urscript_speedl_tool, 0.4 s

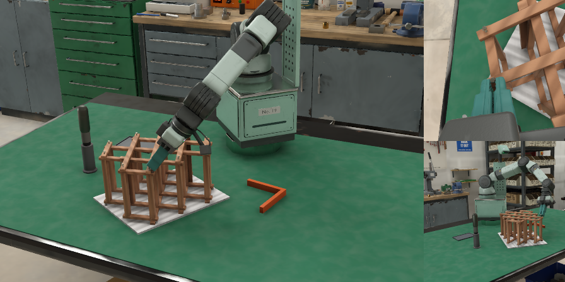R -178 708 1501, -61 79 5, 25 13 96, 6. Camera 896, -1 40 92, 100 3 0

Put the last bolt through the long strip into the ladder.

speedl(in_tool([-0.005, 0.001, 0.006, 0.00, 0.00, 0.00]), a=5)
rq_move(255)
